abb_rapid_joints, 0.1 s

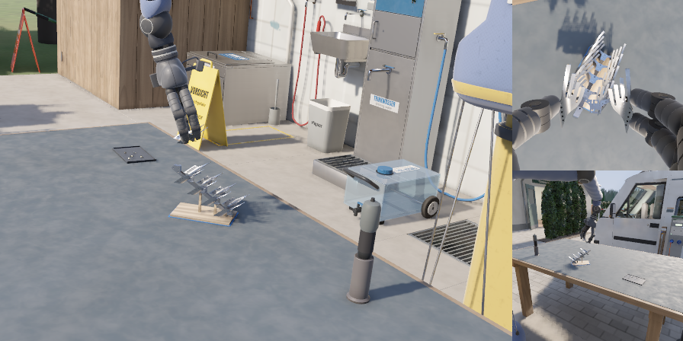R joints 92 76 -107 92 -82 18 46, 588 -631 222, -20 27 -94, 53 84 13, 77, tips 0 -53 176, 15 44 178, -15 47 178. Torso joints 842. Base. Camera 1582 558 657, -69 -65 -32, -71 70 8
MoveAbsJ [92.2,75.7,-107.3,92.0,-81.5,17.8,46.2], vmax, fine, tool0;
g_MoveTo 76.7;
Set_thumb [0.0,-53.3,176.4];
Set_index [15.2,44.4,177.8];
Set_middle [-15.2,47.4,178.0];
Set_torso [841.9];
Set_base [0.0,0.0,0.0];

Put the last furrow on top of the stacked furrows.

MoveAbsJ [89.9,74.0,-107.1,86.7,-81.7,19.0,57.9], vmax, fine, tool0;
g_MoveTo 61.8;
Set_thumb [0.0,-32.3,173.5];
Set_index [15.2,27.8,175.5];
Set_middle [-15.2,29.8,175.9];
Set_torso [856.1];
